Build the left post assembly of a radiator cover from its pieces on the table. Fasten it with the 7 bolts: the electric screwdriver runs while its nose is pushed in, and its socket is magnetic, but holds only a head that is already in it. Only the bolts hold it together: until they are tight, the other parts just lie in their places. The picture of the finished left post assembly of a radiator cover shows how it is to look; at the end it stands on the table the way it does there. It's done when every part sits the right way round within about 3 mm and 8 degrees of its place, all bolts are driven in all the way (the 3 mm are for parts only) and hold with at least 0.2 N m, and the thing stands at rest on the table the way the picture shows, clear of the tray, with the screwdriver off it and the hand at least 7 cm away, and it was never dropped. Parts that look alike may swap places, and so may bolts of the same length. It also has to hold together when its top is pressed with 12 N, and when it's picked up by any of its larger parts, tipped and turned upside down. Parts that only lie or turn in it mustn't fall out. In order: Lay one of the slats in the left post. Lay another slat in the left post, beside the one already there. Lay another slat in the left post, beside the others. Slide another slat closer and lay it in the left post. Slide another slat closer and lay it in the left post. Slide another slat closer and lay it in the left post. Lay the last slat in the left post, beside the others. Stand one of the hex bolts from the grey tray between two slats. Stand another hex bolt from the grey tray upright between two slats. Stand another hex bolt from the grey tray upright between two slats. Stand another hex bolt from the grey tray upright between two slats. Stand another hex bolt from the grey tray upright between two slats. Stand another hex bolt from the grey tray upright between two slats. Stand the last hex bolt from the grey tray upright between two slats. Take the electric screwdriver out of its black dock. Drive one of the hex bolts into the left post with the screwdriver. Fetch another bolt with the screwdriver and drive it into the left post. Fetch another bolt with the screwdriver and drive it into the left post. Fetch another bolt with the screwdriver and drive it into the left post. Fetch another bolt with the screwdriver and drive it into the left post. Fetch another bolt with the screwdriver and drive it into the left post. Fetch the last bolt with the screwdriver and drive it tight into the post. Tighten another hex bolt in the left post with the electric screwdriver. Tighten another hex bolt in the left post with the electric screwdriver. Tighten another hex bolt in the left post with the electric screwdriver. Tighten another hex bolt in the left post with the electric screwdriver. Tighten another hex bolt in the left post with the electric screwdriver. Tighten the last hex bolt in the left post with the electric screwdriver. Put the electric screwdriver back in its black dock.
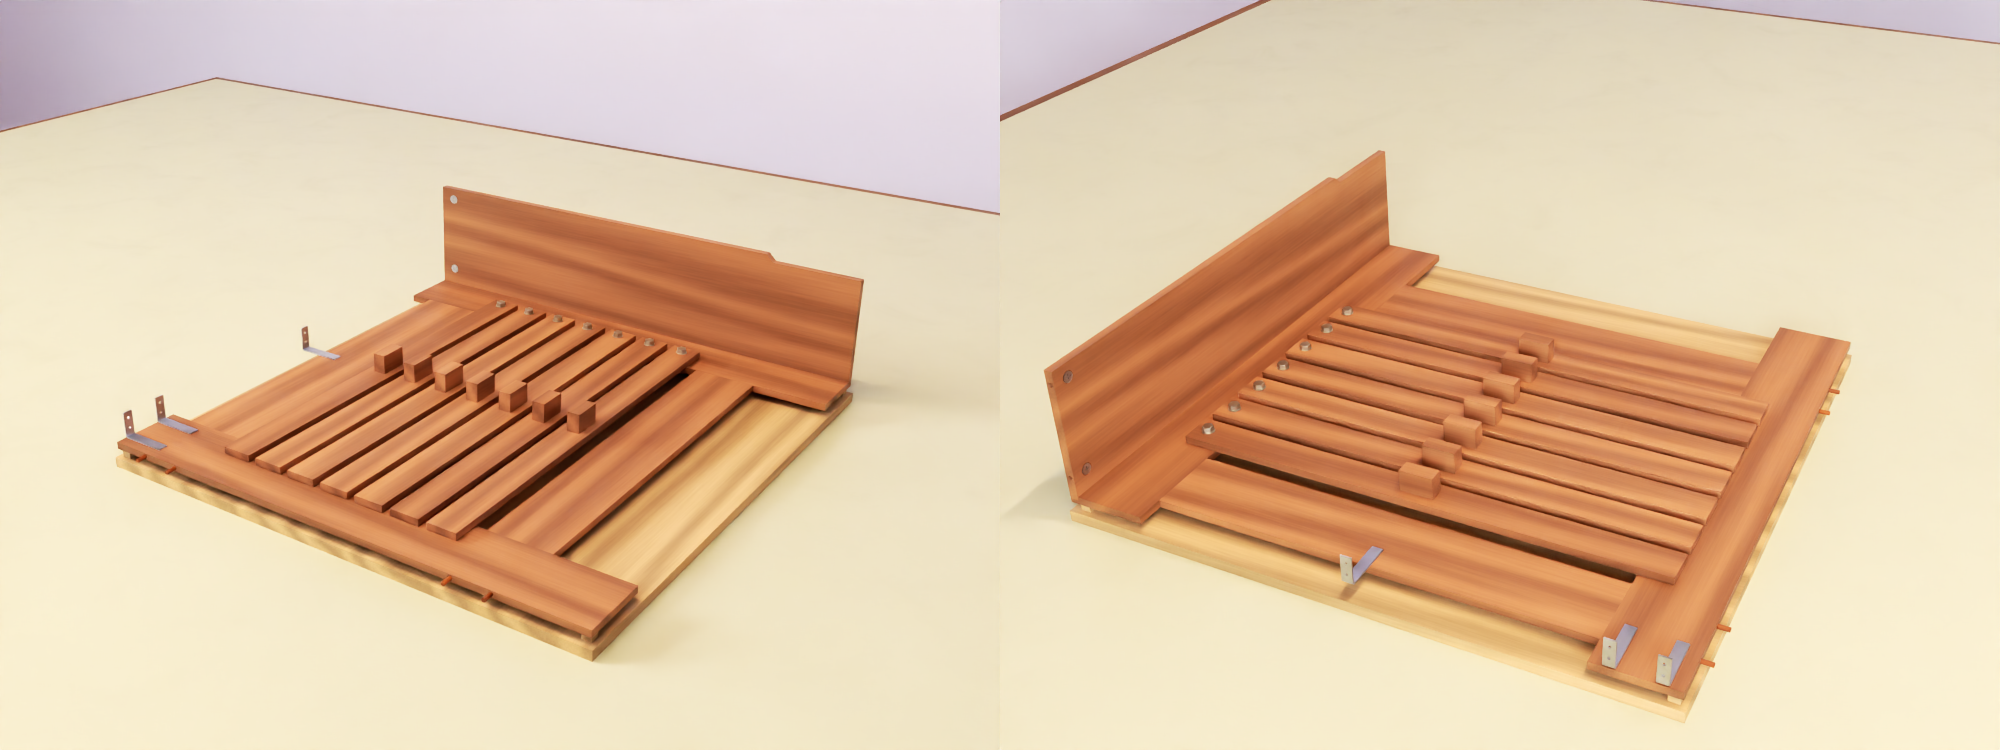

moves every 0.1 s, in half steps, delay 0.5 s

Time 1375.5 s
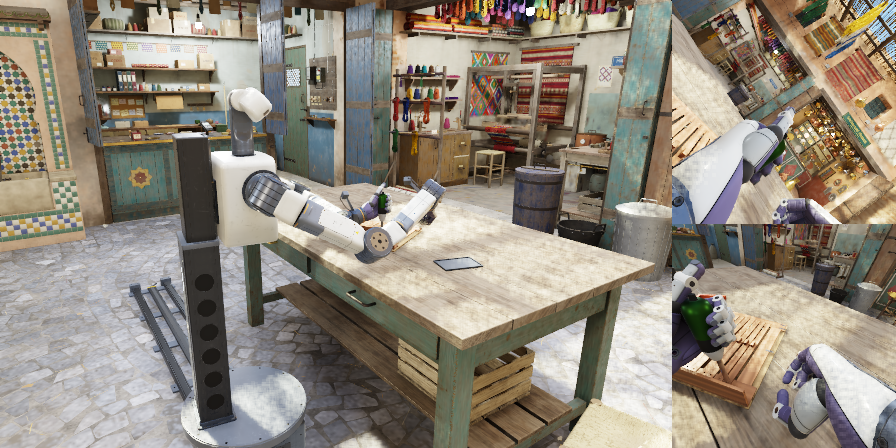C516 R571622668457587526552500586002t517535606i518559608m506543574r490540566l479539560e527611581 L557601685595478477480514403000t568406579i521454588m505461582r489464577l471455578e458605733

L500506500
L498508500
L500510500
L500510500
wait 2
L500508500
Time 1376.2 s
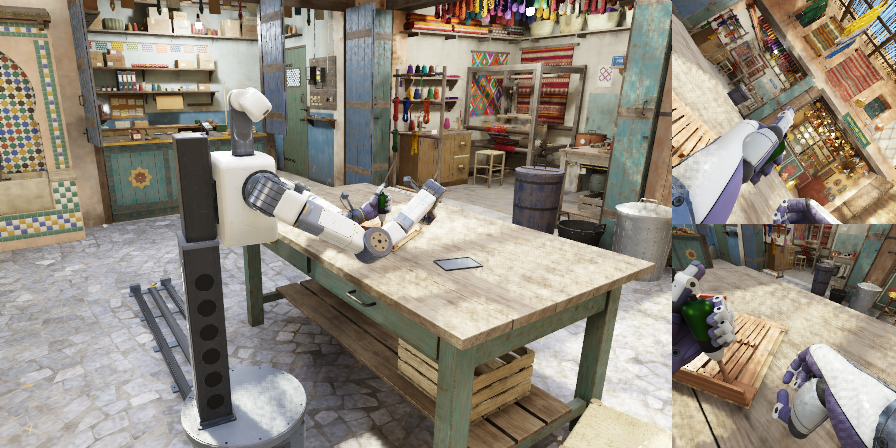C516 R571622668457587526552500586002t517535606i518559608m506543574r490540566l479539560e527611581 L557601685595478477480514403000t568406579i521454588m505461582r489464577l471455578e458605733

hold
hold
hold
hold
hold
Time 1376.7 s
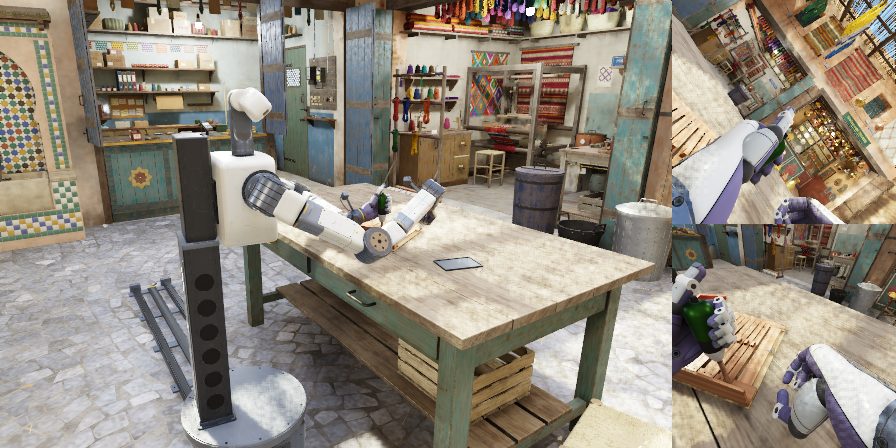C516 R571622668457587526552500586002t517535606i518559608m506543574r490540566l479539560e527611581 L557601685595478477480514403000t569406579i521454588m505461582r489464577l471455578e457605733

hold
L500508500
hold
hold
hold
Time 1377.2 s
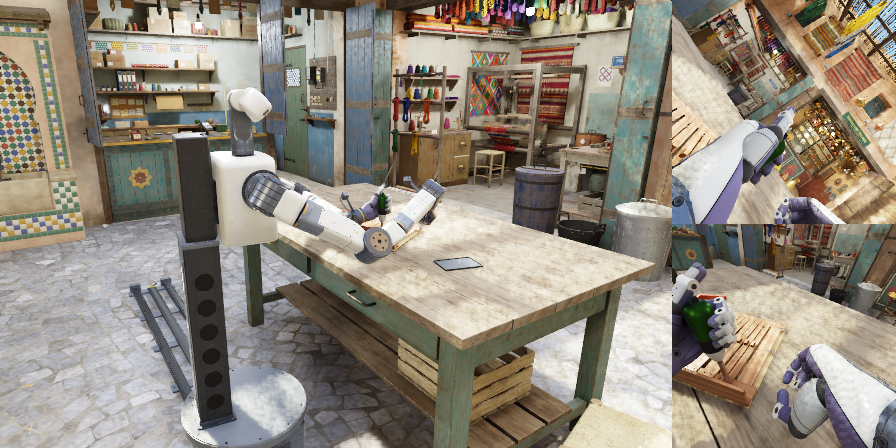C516 R571622668457587526552500586002t517535606i518559608m506543574r490540566l479539560e527611581 L557601685595478477480514403000t569406579i521454588m505461582r489464577l471455578e458605733

hold
L498508500
hold
hold
L500510500
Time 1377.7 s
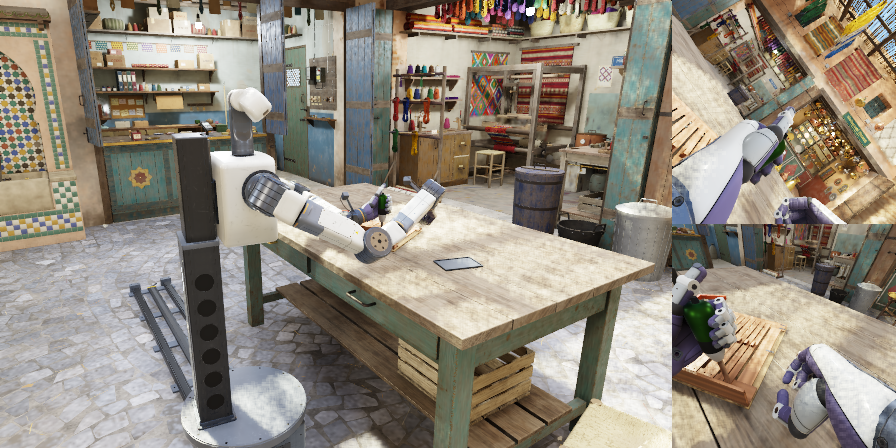C516 R571622668457587526552500586002t517535606i518559608m506543574r490540566l479539560e527611581 L557602685595478477480514403000t569406579i521454588m505461582r489464577l471455578e458605733

hold
hold
hold
hold
hold
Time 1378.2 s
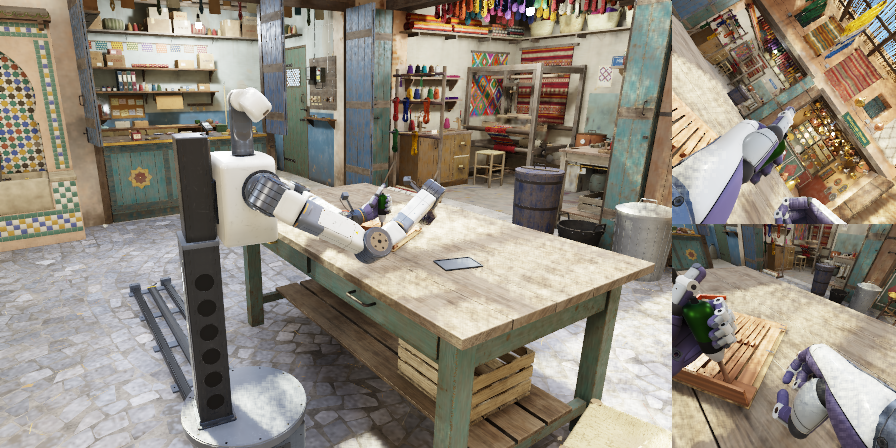C516 R571622668457587526552500586002t517535606i518559608m506543574r490540566l479539560e527611581 L557602685595478477480514403000t569406579i521454588m505461582r489464577l471455578e457605733

hold
hold
Le502498500
L500510500
hold
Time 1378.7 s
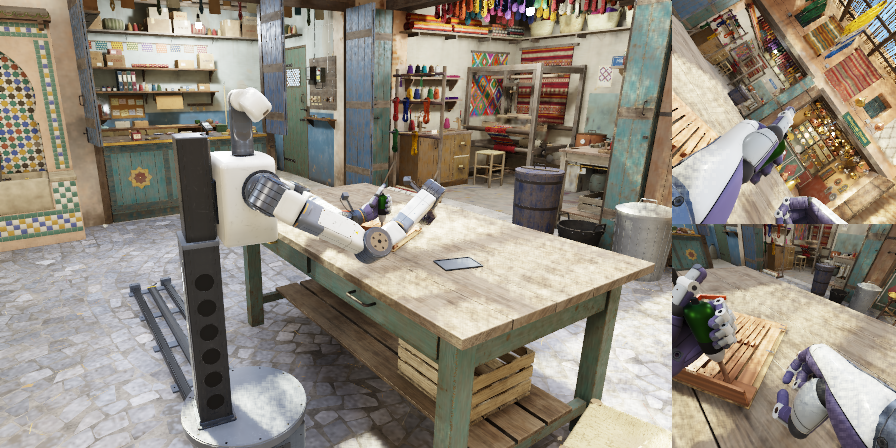C516 R571622668457587526552500586002t517535606i518559608m506543574r490540566l479539560e527611581 L557602685595478477480514403000t569406579i521454588m505461582r489464577l471455578e457605733

hold
hold
hold
hold
hold
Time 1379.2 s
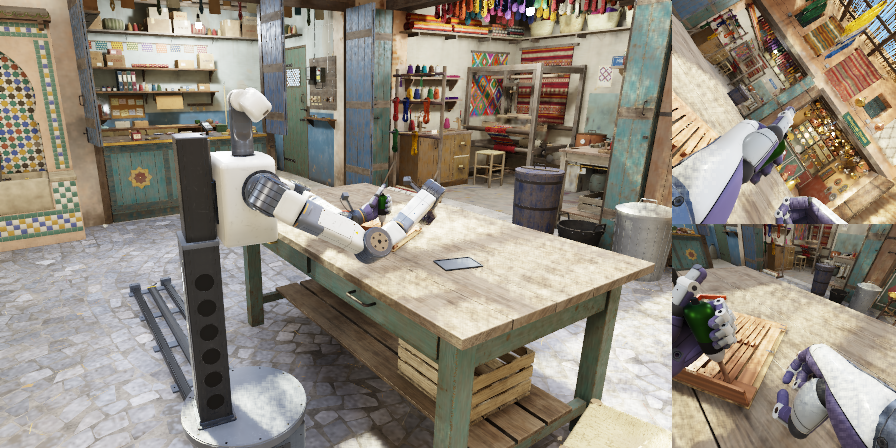C516 R571622668457587526552500586002t517535606i518559608m506543574r490540566l479539560e527611581 L557602685595478477480514403000t569406579i521454588m505461582r489464577l471455578e458605733

hold
hold
hold
L500506500
L498500500
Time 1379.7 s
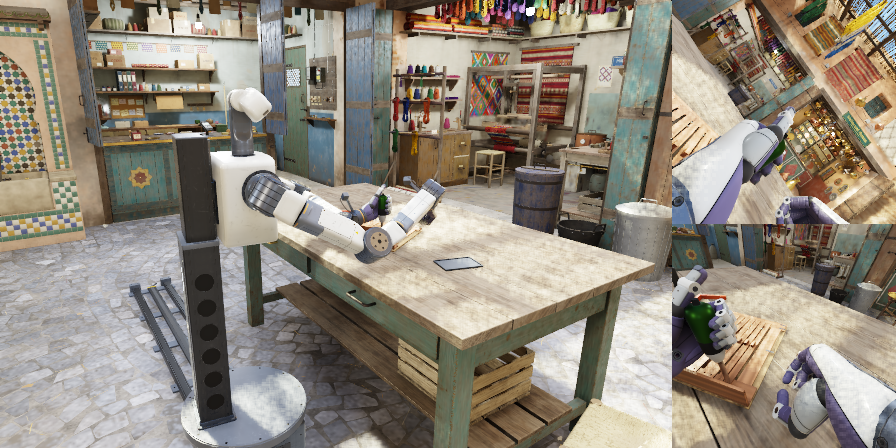C516 R571622668457587526552500586002t517535606i518559608m506543574r490540566l479539560e527611581 L557602685595478477480514403000t569406579i521454588m505461582r489464577l471455578e458605733

L498492500
L500488500
L500484500
L498478500
L498480500
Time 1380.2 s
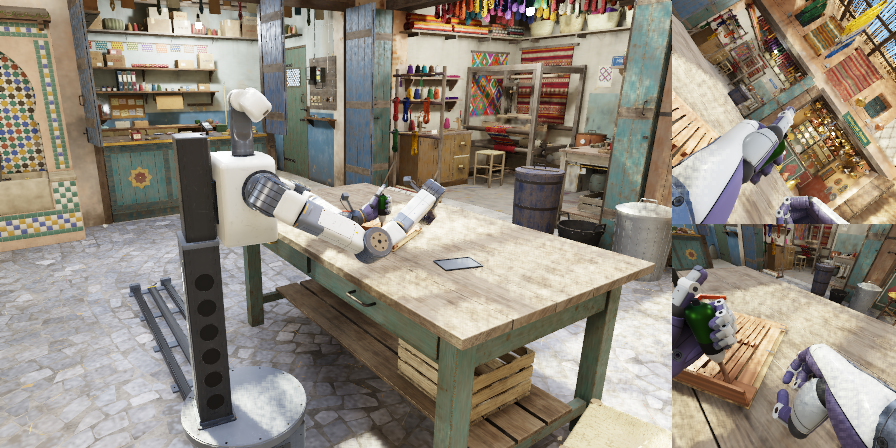C516 R571622668457587526552500586002t517535606i518559608m506543574r490540566l479539560e527611581 L557602685595478477480514403000t569406579i521454588m505461582r489464577l471455578e458605733

hold
L500496500
hold
hold
hold
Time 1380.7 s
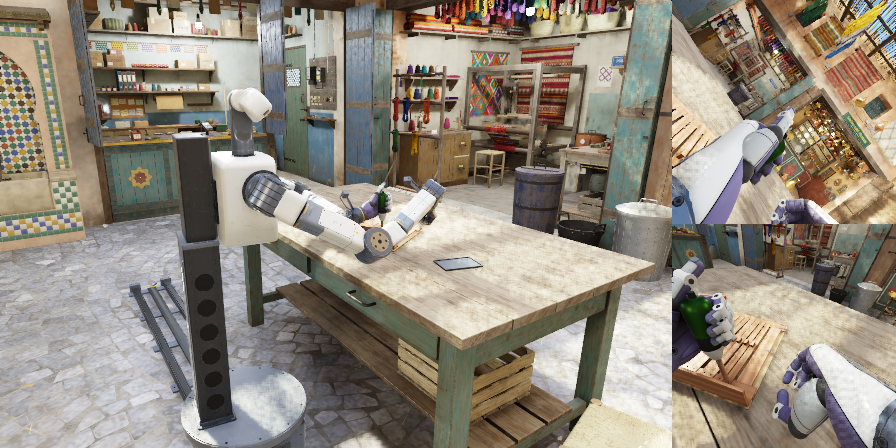C516 R571622668457587526552500586002t517535606i518559608m506543574r490540566l479539560e527611581 L557599685595478477480514403000t568406579i521454588m505461582r489464577l471455578e458604733

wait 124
L500486500
L500468500e504480506
L507460520
L516468547
L523482573502500500500
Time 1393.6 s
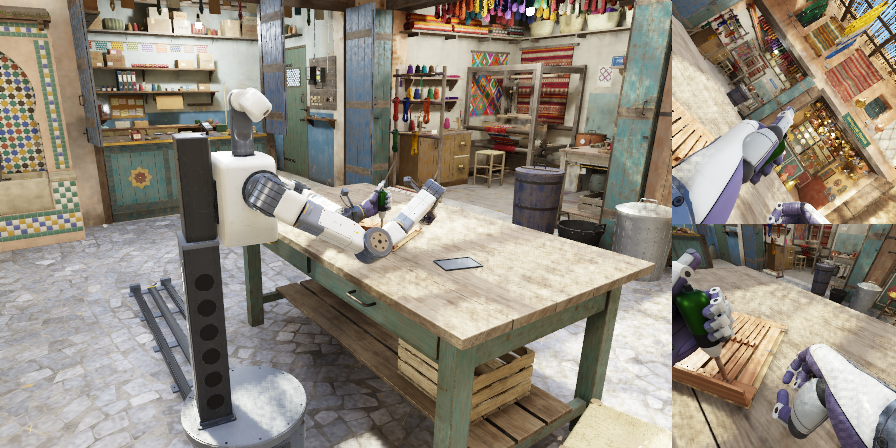C516 R571622668457587526552500586002t517535606i518559608m506543574r490540566l479539560e527611581 L557598685595478477480513403000t568406579i521454588m505461582r489464577l471455578e458604733

L524492587e470474535
L524498593
L522500591502500502500
L516508575
L513520557e486494509
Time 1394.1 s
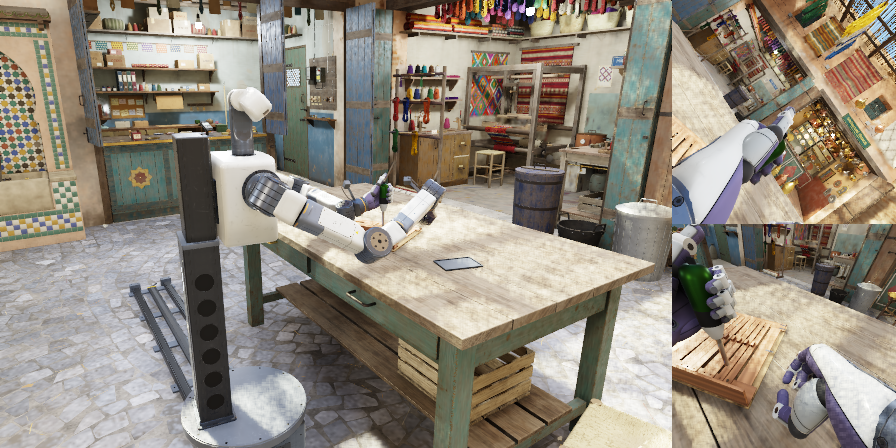C516 R571622668457587526552500586002t517535606i518559608m506543574r490540566l479539560e527611581 L560591691595478477480514403000t568406579i521454588m505461582r489464577l471455578e457600736

L509528530
L504526510
L498520500
hold
hold
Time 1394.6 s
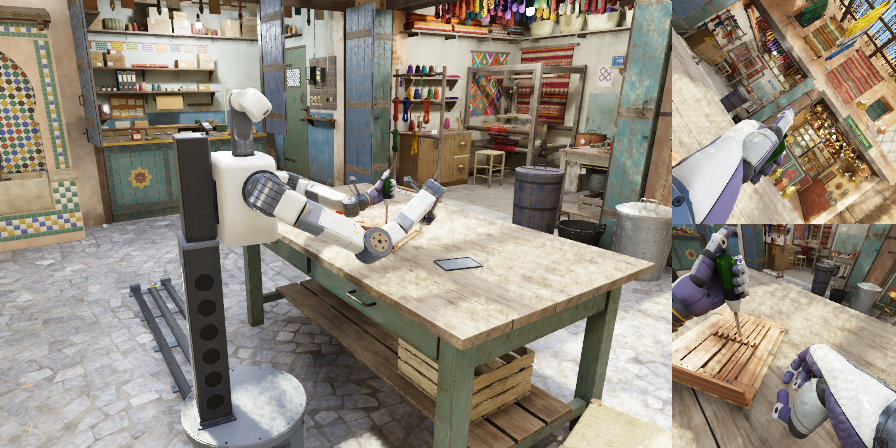C516 R571622668457587526552500586002t517535606i518559608m506543574r490540566l479539560e527611581 L565592713595478476479515403000t568406579i521454588m505461582r489464577l471455578e450595743

hold
hold
hold
L500498498
hold
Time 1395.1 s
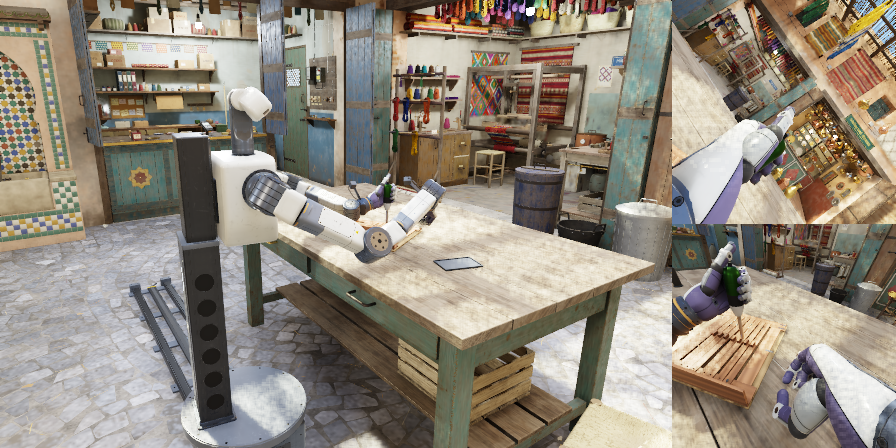C516 R571622668457587526552500586002t517535606i518559608m506543574r490540566l479539560e526611581 L566597716595478477480515403000t568406579i521454588m505461582r489464577l471455578e449597743

hold
hold
hold
hold
hold
hold
L500498500
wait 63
L500500500
L500502502
L498506502
L498510500
L498512500
L500514500
L500512500
L502508498
hold
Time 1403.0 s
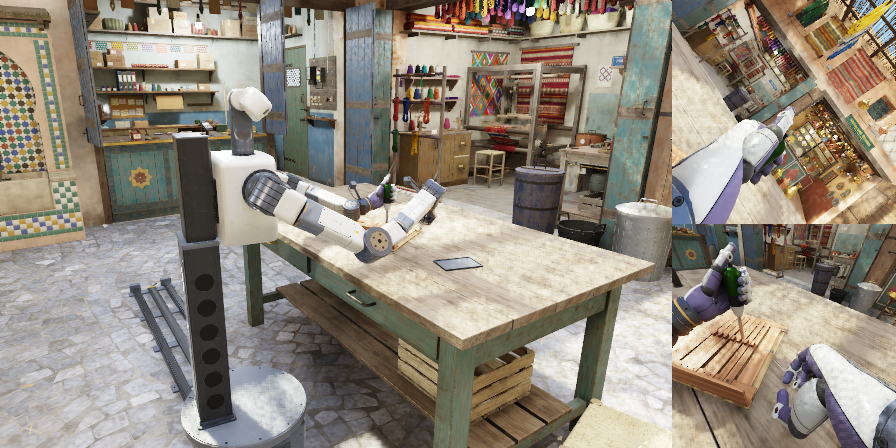C516 R571622668457587526552500586002t517535606i518559608m506543574r490540566l479539560e526611581 L566598716595478477480515403000t568406579i521454588m505461582r489464577l471455578e449597743

L504498498
L504498498
hold
L502498498
hold
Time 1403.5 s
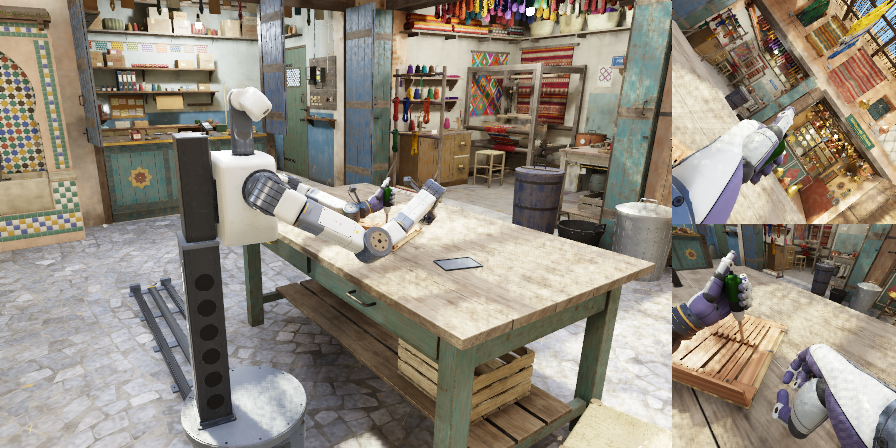C516 R571622668457587526552500586002t517535606i518559608m506543574r490540566l479539560e526611581 L566601716595478477479515403000t568406579i521454588m505461582r489464577l471455578e449599742

hold
L498498500
L496496500
L498490502
L500482502e502486506
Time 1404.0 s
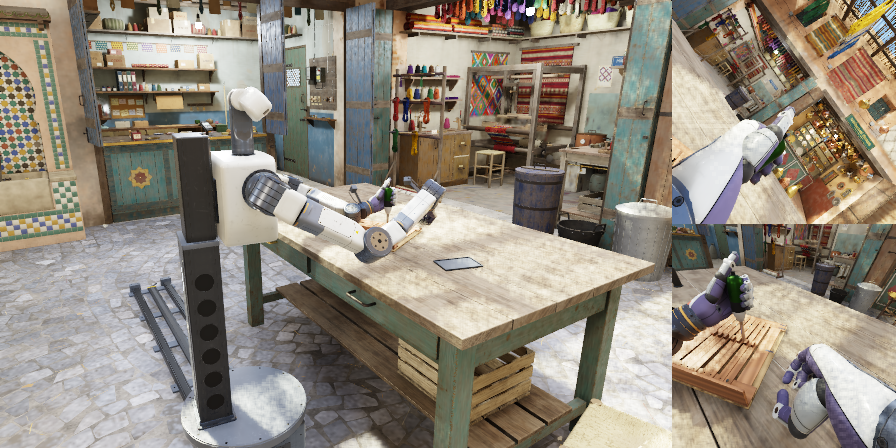C516 R571622668457587526552500586002t517535606i518559608m506543574r490540566l479539560e526611581 L567601715595478477480515403000t568406579i521454588m505461582r489464577l471455578e449599742

L500478500502500500500
L498482498
L498488500
L500494500
hold
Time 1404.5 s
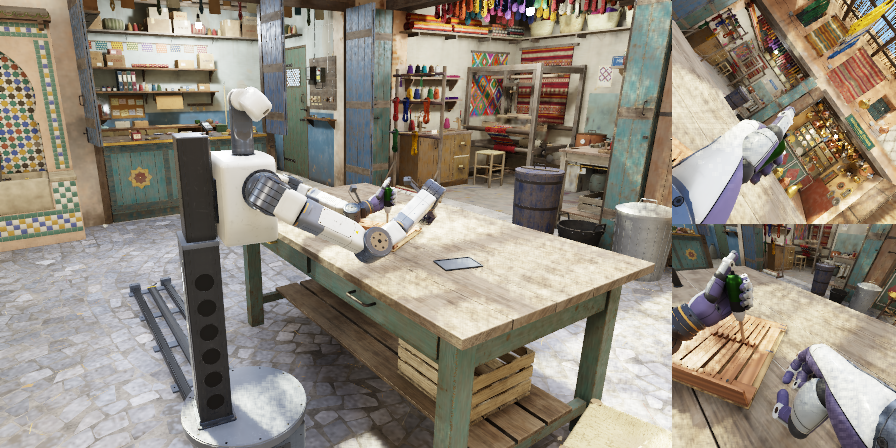C516 R571622668457587526552500586002t517535606i518559608m506543574r490540566l479539560e526611581 L566601715595478477480515403000t568406579i521454588m505461582r489464577l471455578e449599742

hold
hold
hold
hold
hold
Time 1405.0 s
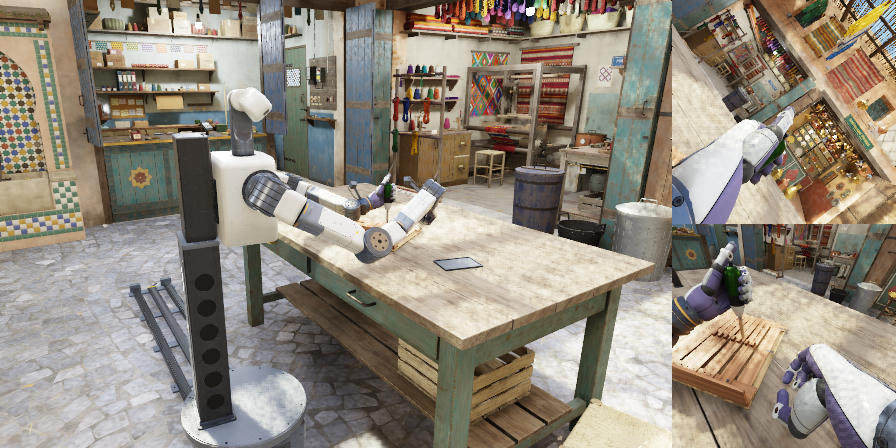C516 R571622668457587526552500586002t517535606i518559608m506543574r490540566l479539560e527611581 L566597716595478477480515403000t568406579i521454588m505461582r489464577l471455578e449597743

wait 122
R500488500500502500500 L500486500
R500476500500506500500 L500474502
R500476498500514500500 L511466513
R498486498500522500500 L527472527
R498496498500530500500 L544480542e518480495
R498498498500532500500 L552492553
R498500498500532500500 L551500555502498502500
R496500498500530500500 L546506550
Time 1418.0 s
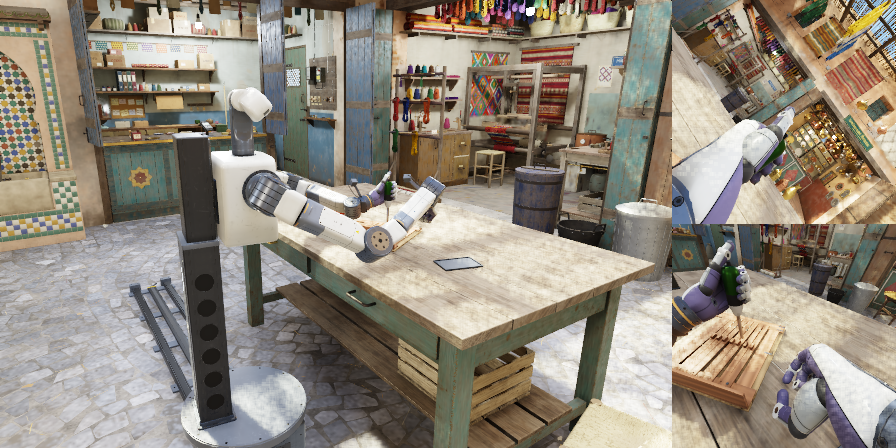C516 R571619668458587527554500584002t517535606i518559608m506543574r490540566l479539560e527611581 L567594716595478476480515403000t568406579i521454588m505461582r489464577l471455578e449596743

R496504500500528500500 L532516536
R498508498500522500500 L517528521e513506489
R498516498500514500500 L506532508
R500520498 L502524502
R500518500500502500500 L500514498
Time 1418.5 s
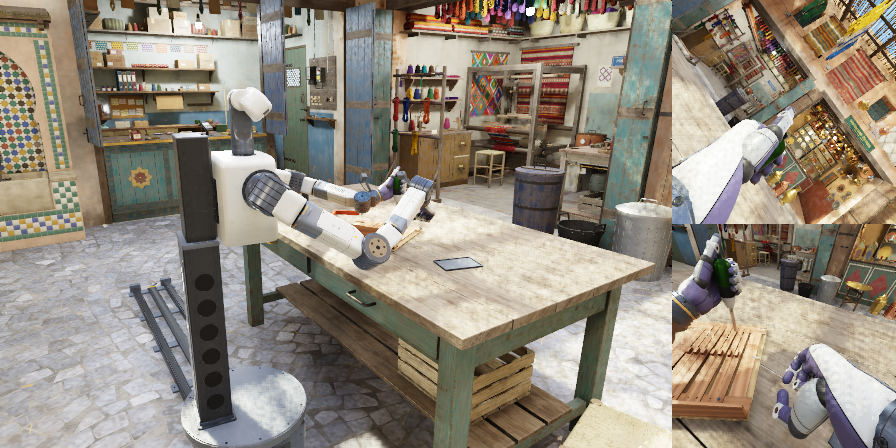C516 R571618668467587537574500567002t517535606i518559608m506543574r490540566l479539560e525615576 L578591728595478477480516403000t568406579i521454588m505461582r489464577l471455578e453593741

hold
hold
hold
hold
hold
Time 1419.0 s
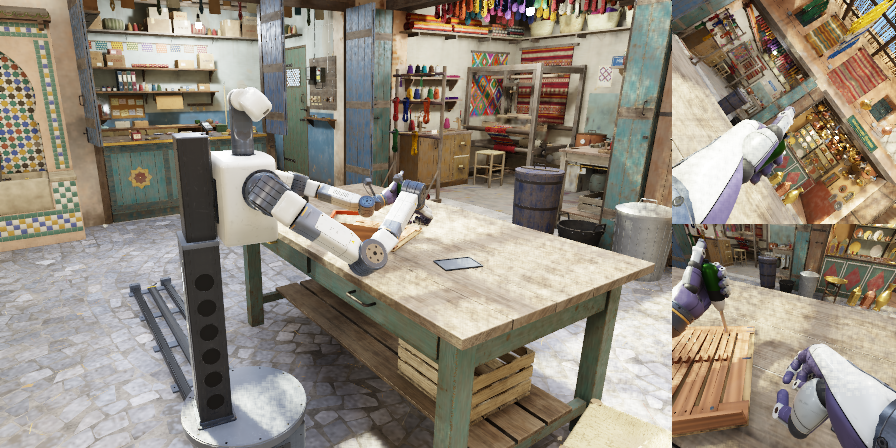C516 R571621668472587541583500556002t517535606i518559608m506543574r490540566l479539560e522619574 L582598732595479477480516403000t568406579i521454588m505461582r489464577l471455578e457595738

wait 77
L500502500
L498506500
L498512500
L500510500
L500508500
L500506498
L500506498
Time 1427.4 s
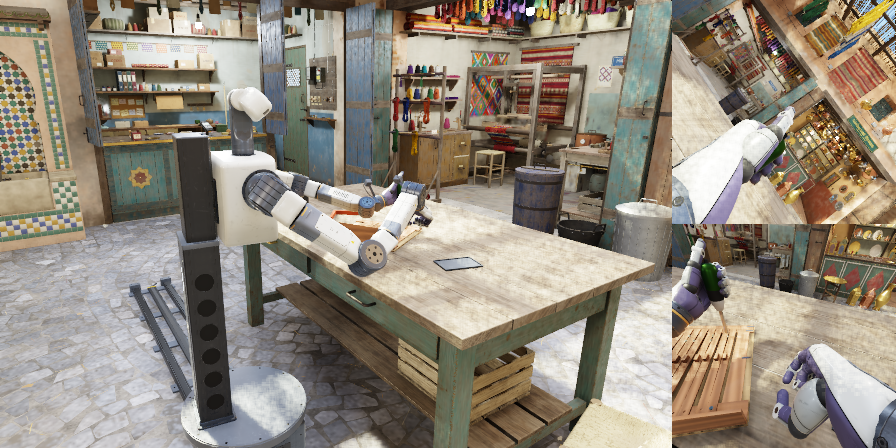C516 R571622668472587542583500556002t517535606i518559608m506543574r490540566l479539560e522619574 L582598732595479477480516403000t568406579i521454588m505461582r489464577l471455578e457595738

hold
hold
hold
hold
hold
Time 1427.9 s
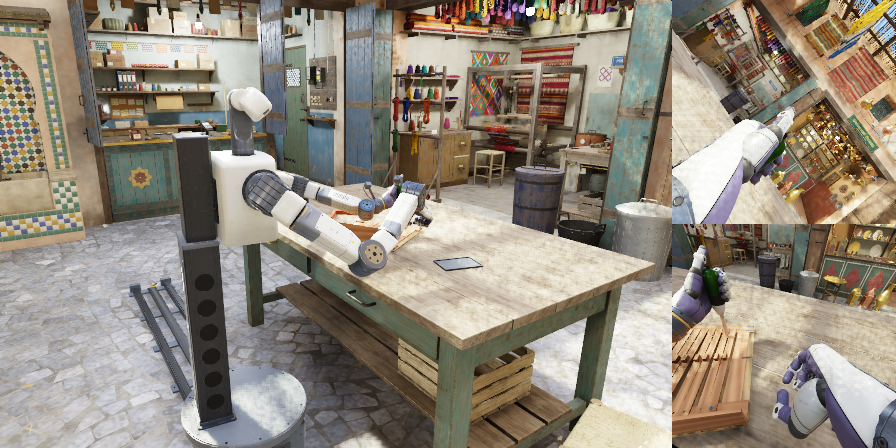C516 R571622668472587542583500556002t517535606i518559608m506543574r490540566l479539560e522619574 L582601731595479477480516403000t568406579i521454588m505461582r489464577l471455578e457597737

hold
hold
hold
hold
hold
hold
hold
hold
hold
hold
hold
hold
hold
L498496500
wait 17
L500502500
L500510500
L500516498
L502512498
hold
L502510500
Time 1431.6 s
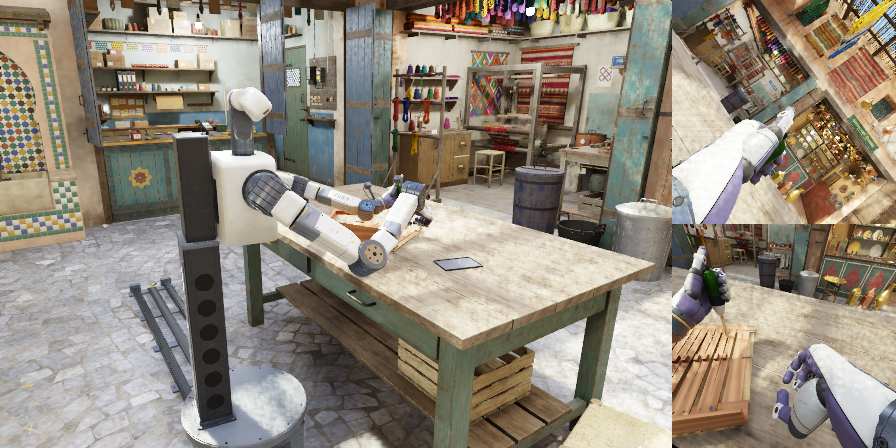C516 R571622668472587542583500556002t517535606i518559608m506543574r490540566l479539560e522619574 L582601731595479477480516403000t568406579i521454588m505461582r489464577l471455578e457597737

L500506500
R500500500 L498500500
L498496502e502494504
hold
hold
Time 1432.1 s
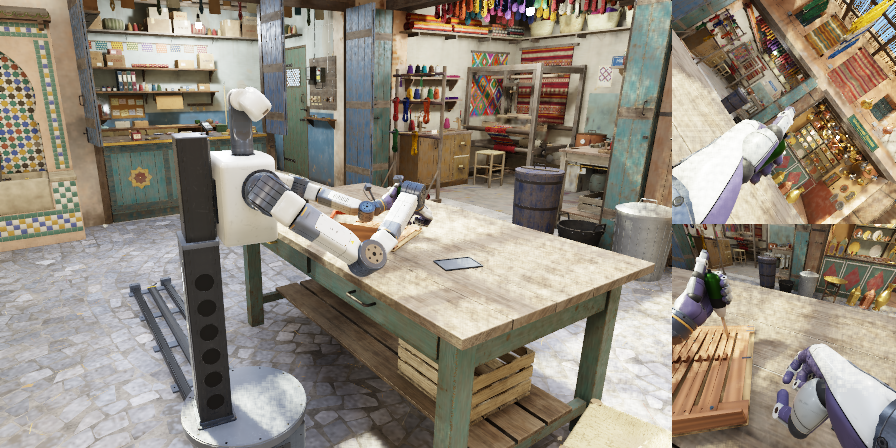C516 R571622668472587542583500556002t517535606i518559608m506543574r490540566l479539560e522619574 L582603731595479477480516403000t568406579i521454588m505461582r489464577l471455578e457598737

hold
hold
hold
hold
hold
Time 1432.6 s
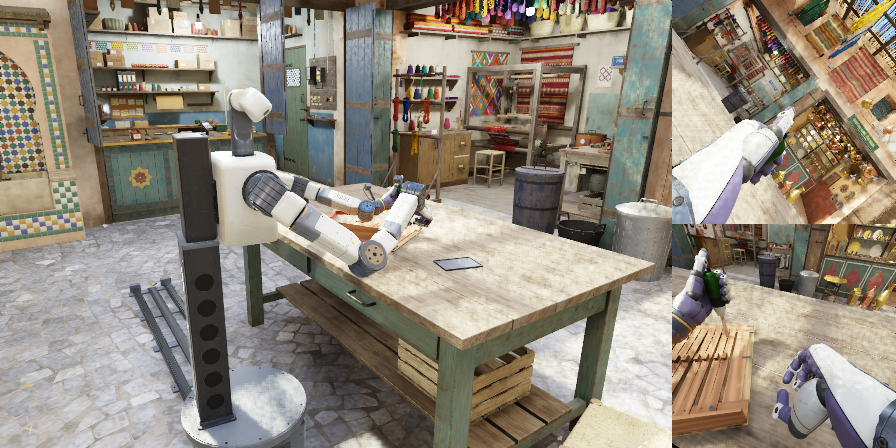C516 R571622668472587542583500556002t517535606i518559608m506543574r490540566l479539560e522620574 L582602731595479477480516403000t568406579i521454588m505461582r489464577l471455578e457597737

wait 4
L500490500
L500478498
L498464498
L496458496
L485456485
L472458467e485480517
L455472446
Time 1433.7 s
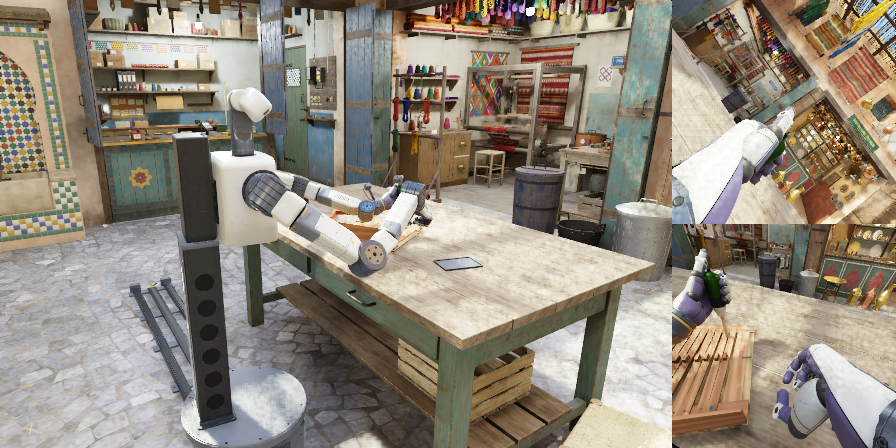C516 R571622668472587542583500556002t517535606i518559608m506543574r490540566l479539560e522619574 L582602731595479477480516403000t568406579i521454588m505461582r489464577l471455578e457597737

L441488427e479500515
L436500421
L436498421500500498500e486510507
L436498421
L434500419
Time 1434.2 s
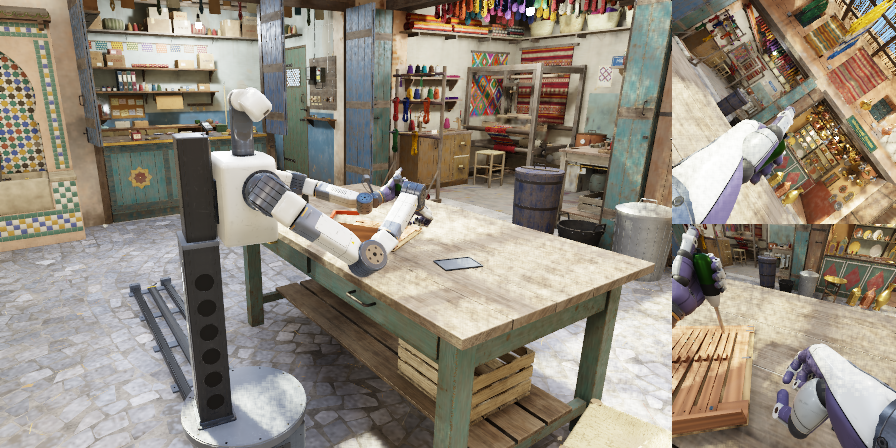C516 R571622668472587542583500556002t517535606i518559608m506543574r490540566l479539560e522619574 L579592728595479477480516403000t568406579i521454588m505461582r489464577l471455578e454593741

L436500419e498516496
L438500423
L447510435
L458520448e503520488
L475528471
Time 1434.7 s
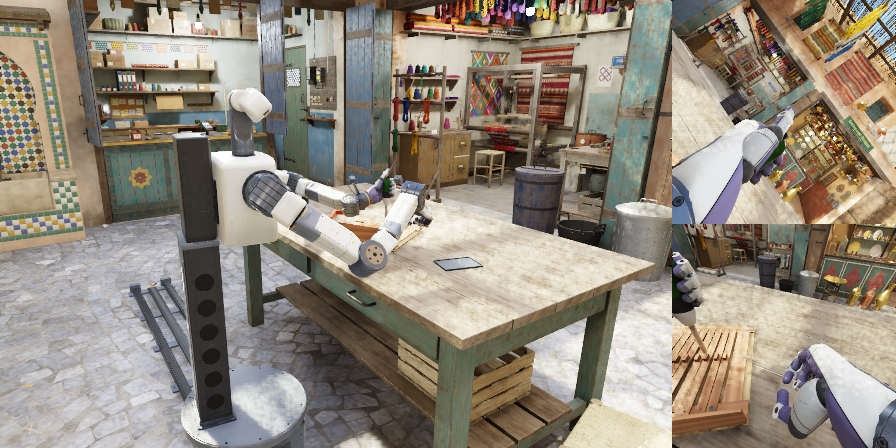C516 R571622668472587542583500556002t517535606i518559608m506543574r490540566l479539560e522620574 L563591709595478478481516403000t568406579i521454588m505461582r489464577l471455578e450595743

L491528488
L500520498
hold
hold
hold
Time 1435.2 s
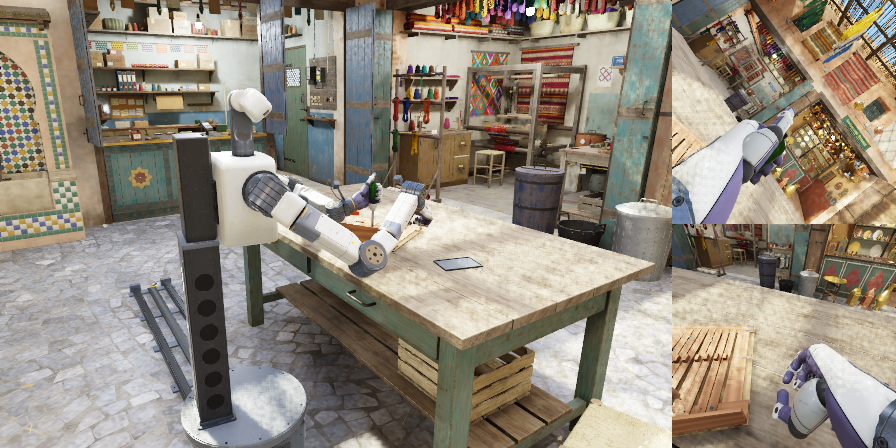C516 R571621668472587542583500556002t517535606i518559608m506543574r490540566l479539560e522619574 L548593692595478478481516403000t568406579i521454588m505461581r489464577l471455578e450600741

hold
L500500500
hold
hold
hold
hold
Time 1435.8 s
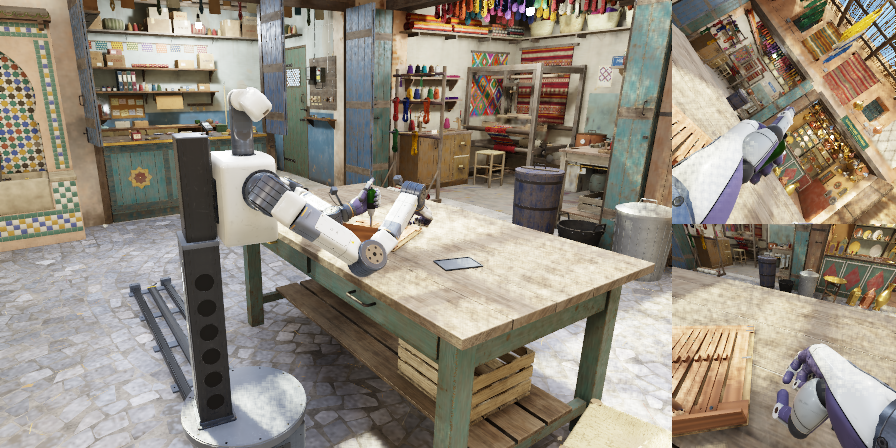C516 R571622668472587542583500556002t517535606i518559608m506543574r490540566l479539560e522619574 L547597690595477478481516403000t568406579i521454588m505461581r489464577l471455578e450602740

hold
hold
hold
hold
hold
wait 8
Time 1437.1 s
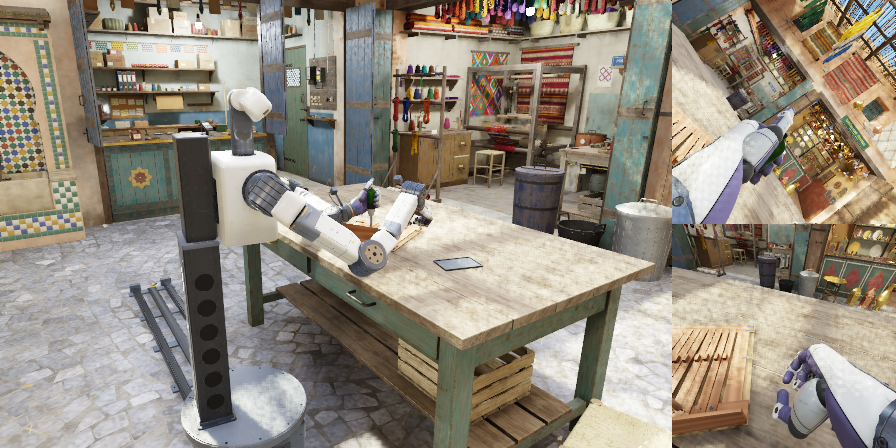C516 R571622668472587542583500556002t517535606i518559608m506543574r490540566l479539560e522619574 L547597690595477477481516403000t568406579i521454588m505461581r489464577l471455578e450603740

hold
hold
hold
hold
hold
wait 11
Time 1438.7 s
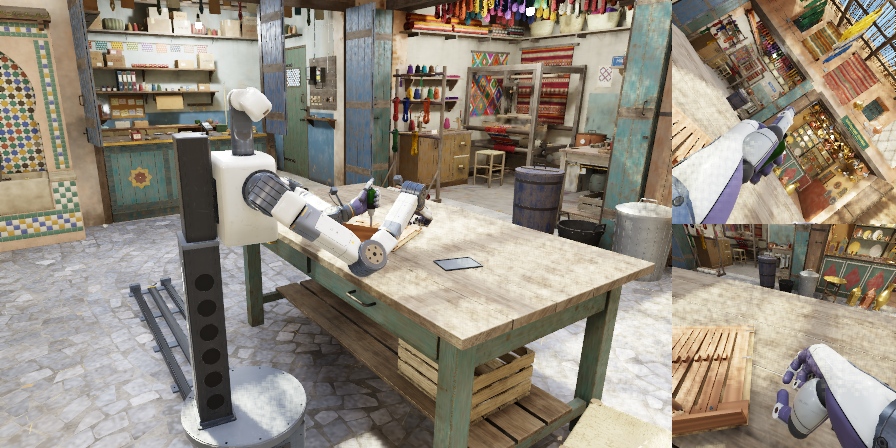C516 R571622668472587542583500556002t517535606i518559608m506543574r490540566l479539560e522619574 L547597690595477477481516403000t568406579i521454588m505461581r489464577l471455578e450603740

hold
hold
hold
hold
hold
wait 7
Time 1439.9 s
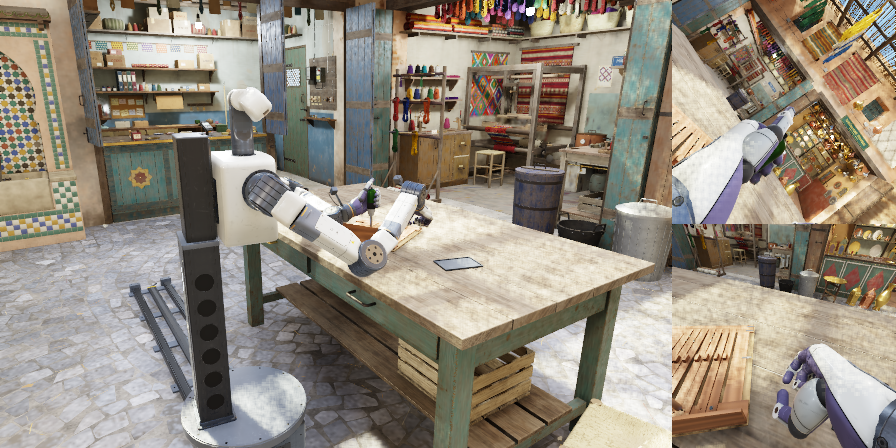C516 R571622668472587542583500556002t517535606i518559608m506543574r490540566l479539560e522619574 L547597690595477477481516403000t568406579i521454588m505461581r489464577l471455578e450603740

hold
hold
hold
hold
hold
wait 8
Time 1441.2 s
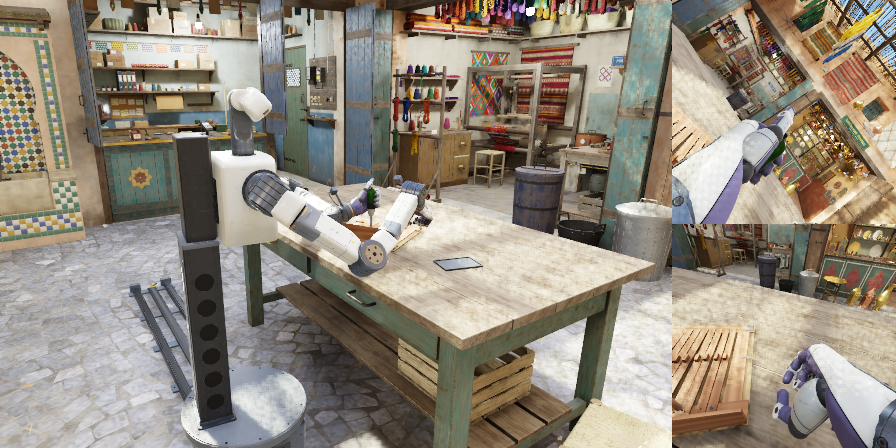C516 R571622668472587542583500556002t517535606i518559608m506543574r490540566l479539560e522619574 L547597690595477477481516403000t568406579i521454588m505461581r489464577l471455578e450603740

hold
hold
hold
hold
hold
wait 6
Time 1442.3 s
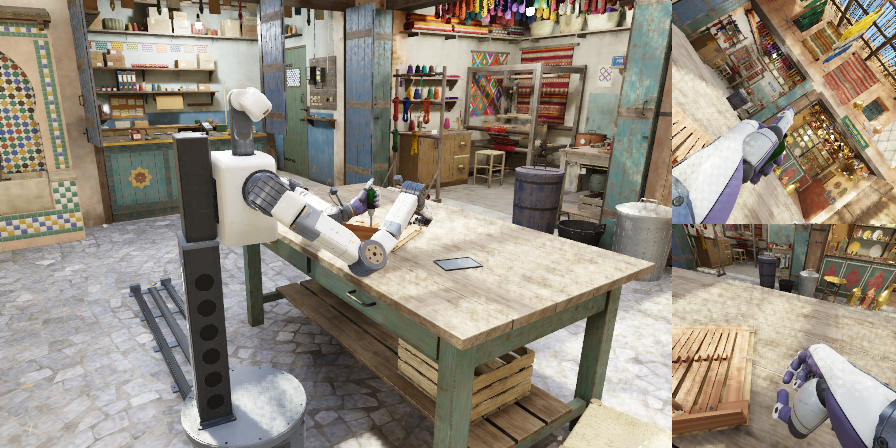C516 R571622668472587542583500556002t517535606i518559608m506543574r490540566l479539560e522619574 L547597690595477477481516403000t568406579i521454588m505461581r489464577l471455578e450603740

hold
hold
hold
hold
hold
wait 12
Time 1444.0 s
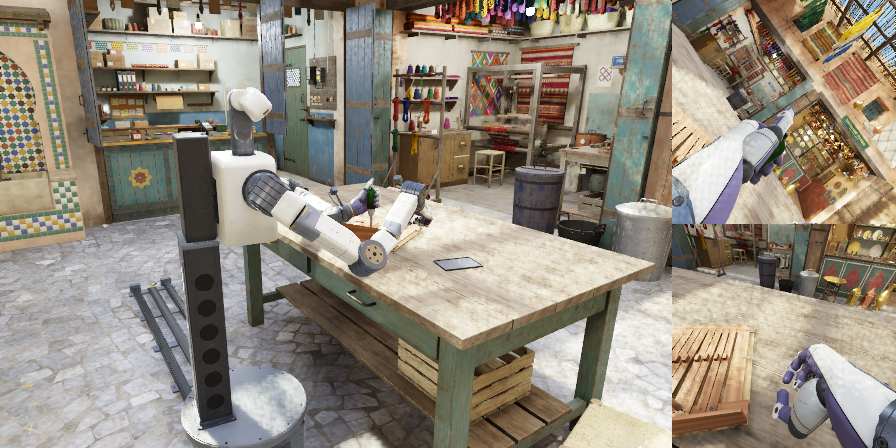C516 R571622668472587542583500556002t517535606i518559608m506543574r490540566l479539560e522619574 L547597690595477477481516403000t568406579i521454588m505461581r489464577l471455578e450603740

hold
hold
hold
hold
hold
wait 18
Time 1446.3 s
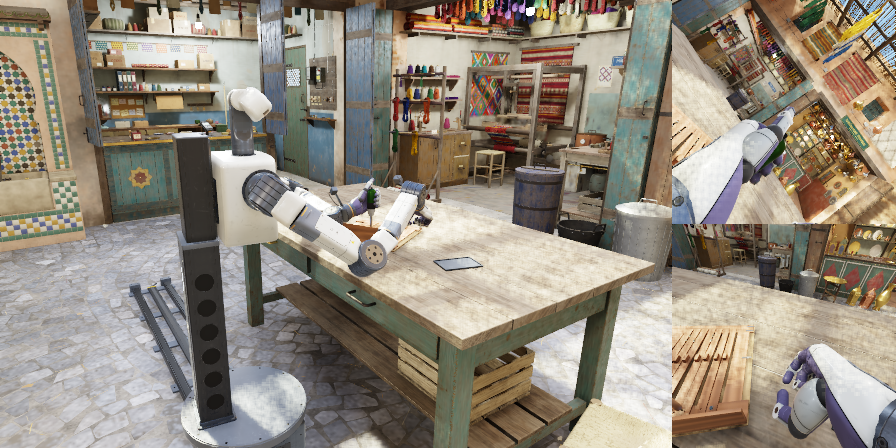C516 R571622668472587542583500556002t517535606i518559608m506543574r490540566l479539560e522619574 L547597690595477477481516403000t568406579i521454588m505461581r489464577l471455578e450603740

hold
hold
hold
hold
hold
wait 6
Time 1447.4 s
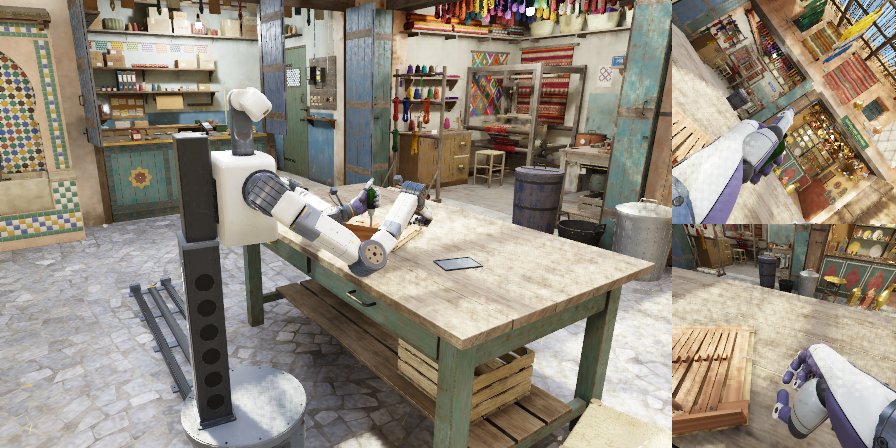C516 R571622668472587542583500556002t517535606i518559608m506543574r490540566l479539560e522619574 L547597690595477477481516403000t568406579i521454588m505461581r489464577l471455578e450603740

hold
hold
hold
hold
hold
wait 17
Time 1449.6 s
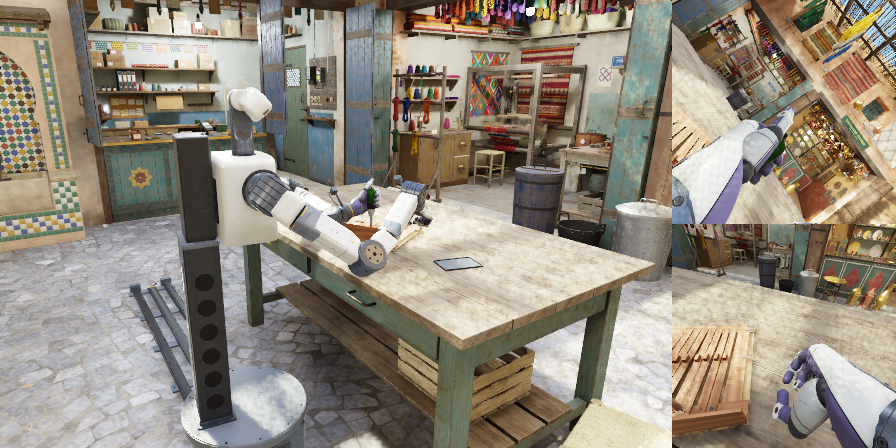C516 R571622668472587542583500556002t517535606i518559608m506543574r490540566l479539560e522619574 L547597690595477477481516403000t568406579i521454588m505461581r489464577l471455578e450603740

hold
hold
hold
hold
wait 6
L500500500
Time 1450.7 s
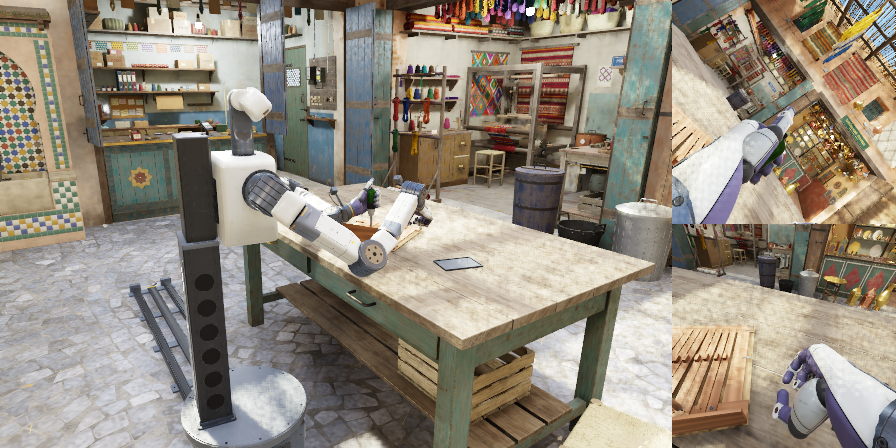C516 R571622668472587542583500556002t517535606i518559608m506543574r490540566l479539560e522619574 L547597690595477477481516403000t568406579i521454588m505461581r489464577l471455578e450603740

L500502502
L500504502
L500506500
L498504500
L498502500
L500502500
L500504500
L500506500
